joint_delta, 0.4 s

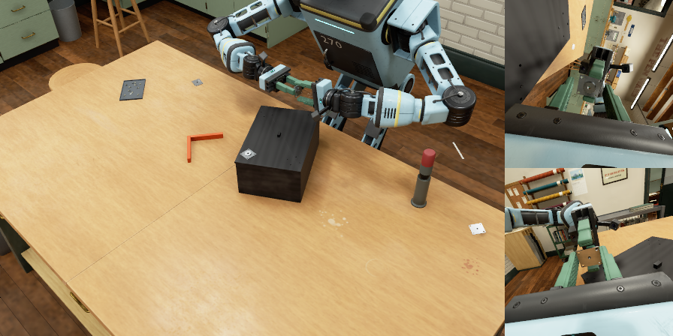R joints 93 39 -79 115 -31 17 -80, 436 54 230, 0 100 0, 100 0 0, 36. L joints 95 60 -75 120 -33 32 16, 436 72 226, 1 -98 -17, 0 -17 98, 50. Torso joints 372. Base. Camera 1552 1035 1210, -50 -55 -67, -70 71 -6

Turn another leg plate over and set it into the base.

R500500500500500500500464 L500500500500500500501458
